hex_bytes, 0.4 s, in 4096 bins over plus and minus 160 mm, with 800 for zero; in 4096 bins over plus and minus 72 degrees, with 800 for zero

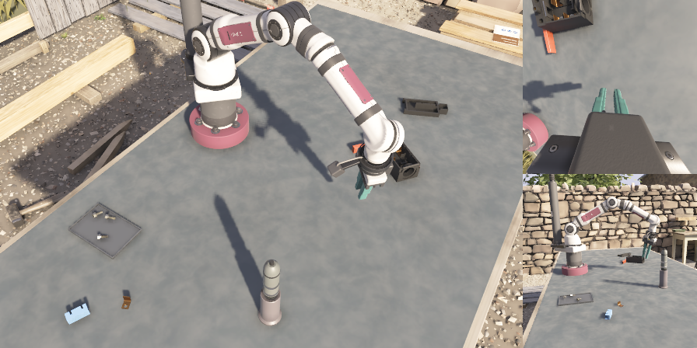R 230 786 684, 3 96 29, 18 28 -94, 14. Camera 880, 0 73 68, 100 0 0

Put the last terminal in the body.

3F7A4A7067BE817851D2C
